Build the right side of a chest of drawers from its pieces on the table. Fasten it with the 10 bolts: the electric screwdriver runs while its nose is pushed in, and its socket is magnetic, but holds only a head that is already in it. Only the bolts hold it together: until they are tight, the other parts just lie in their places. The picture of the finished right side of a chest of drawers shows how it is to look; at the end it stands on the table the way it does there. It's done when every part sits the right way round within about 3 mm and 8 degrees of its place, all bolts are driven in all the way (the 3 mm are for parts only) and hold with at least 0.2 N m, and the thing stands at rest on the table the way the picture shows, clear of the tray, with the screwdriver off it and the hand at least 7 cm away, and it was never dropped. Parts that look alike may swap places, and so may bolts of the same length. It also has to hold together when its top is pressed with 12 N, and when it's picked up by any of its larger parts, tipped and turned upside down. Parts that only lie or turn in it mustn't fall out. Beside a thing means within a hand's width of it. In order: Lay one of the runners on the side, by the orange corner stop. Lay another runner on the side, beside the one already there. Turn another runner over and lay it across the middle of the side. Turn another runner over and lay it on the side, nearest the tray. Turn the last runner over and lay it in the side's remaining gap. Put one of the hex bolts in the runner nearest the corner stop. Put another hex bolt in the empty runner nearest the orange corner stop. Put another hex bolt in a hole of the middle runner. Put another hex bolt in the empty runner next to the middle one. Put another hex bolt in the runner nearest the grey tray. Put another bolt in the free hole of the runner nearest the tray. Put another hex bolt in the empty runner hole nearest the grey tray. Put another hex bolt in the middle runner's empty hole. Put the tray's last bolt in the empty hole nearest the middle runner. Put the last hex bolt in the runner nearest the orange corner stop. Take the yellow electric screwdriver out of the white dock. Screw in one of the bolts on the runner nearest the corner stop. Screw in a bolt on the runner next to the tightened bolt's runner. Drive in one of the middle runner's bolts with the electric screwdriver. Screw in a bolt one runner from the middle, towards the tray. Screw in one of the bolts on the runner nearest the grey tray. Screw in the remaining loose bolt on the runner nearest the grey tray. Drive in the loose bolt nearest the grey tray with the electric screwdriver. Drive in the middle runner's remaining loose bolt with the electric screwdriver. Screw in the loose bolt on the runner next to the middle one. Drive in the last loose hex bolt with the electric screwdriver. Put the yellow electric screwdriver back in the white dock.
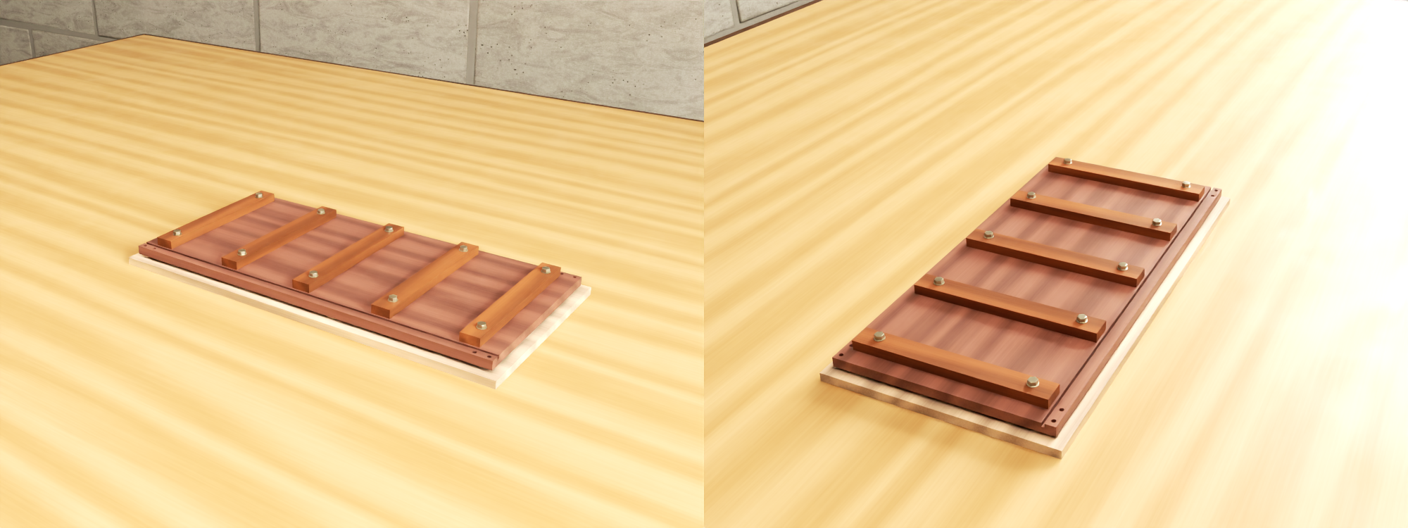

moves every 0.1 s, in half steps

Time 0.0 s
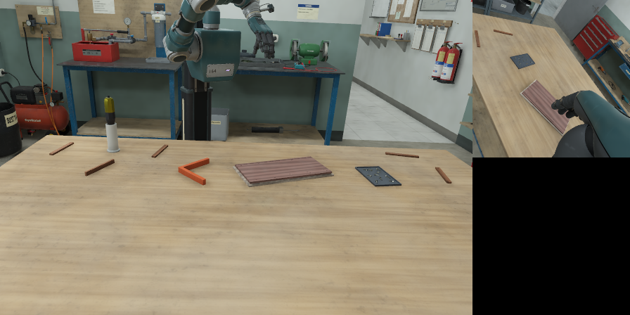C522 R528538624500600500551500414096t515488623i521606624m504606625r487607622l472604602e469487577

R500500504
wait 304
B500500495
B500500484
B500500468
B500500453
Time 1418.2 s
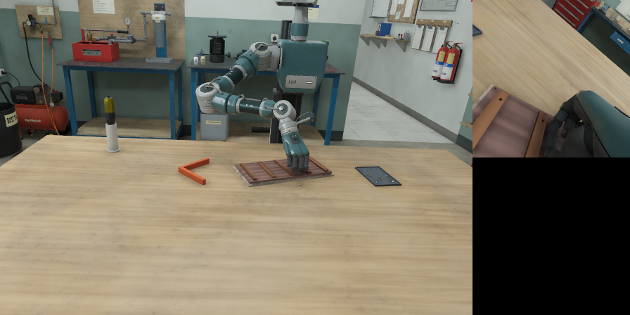C522 R560627533509599497524494403000t517541605i519550607m506544569r490541561l479540555e477580600

hold
hold
hold
R502498502
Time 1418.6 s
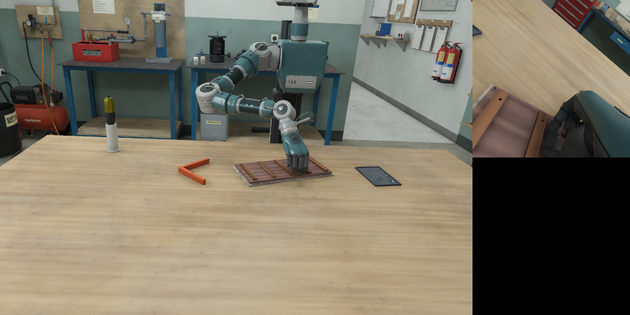C522 R559627533509599496524494403000t517541605i519550607m506544569r490541561l479540555e476580600

R502500502
R502500502
hold
R502498502
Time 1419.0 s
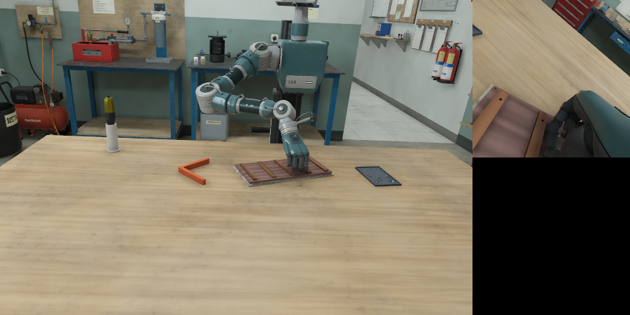C522 R560627533509599497524494403000t517541605i519550607m506544569r490541561l479540555e476580600

R502500502
R502498502
R502500502
hold
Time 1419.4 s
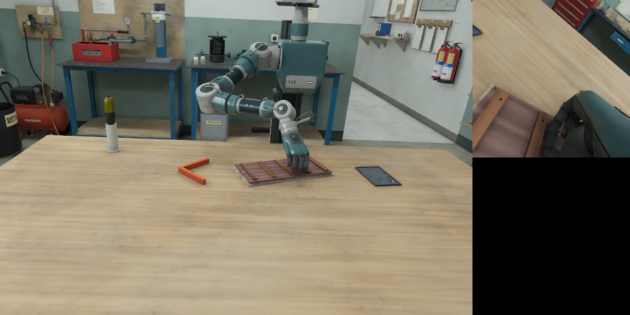C522 R560627533509599497524494403000t517541605i519550607m506544569r490541561l479540555e476580600

hold
hold
hold
hold
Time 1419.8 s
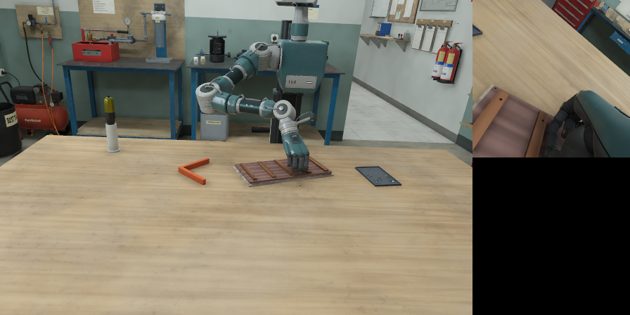C522 R560627533510599496524494403000t517541605i519550607m506544569r490541561l479540555e477580600

hold
hold
hold
hold
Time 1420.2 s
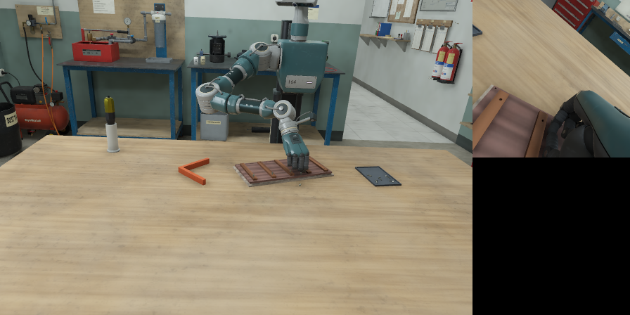C522 R560627533510599496524494403000t517541605i519550607m506544569r490541561l479540555e476580600

hold
hold
hold
hold
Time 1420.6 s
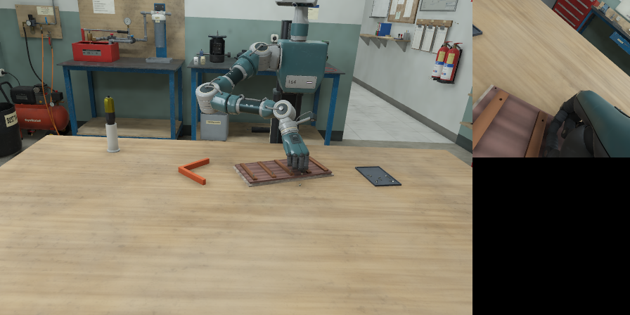C522 R560627533510599496524494403000t517541605i519550607m506544569r490541561l479540555e476580600

hold
hold
hold
hold
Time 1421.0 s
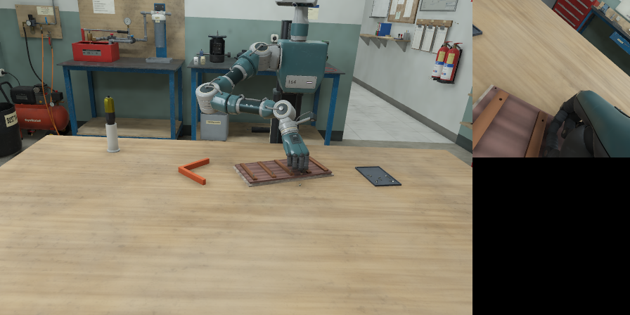C522 R560627533510599496524494403000t517541605i519550607m506544569r490541561l479540555e476580600

hold
R502498502
R502500502
R500498502
R500500502
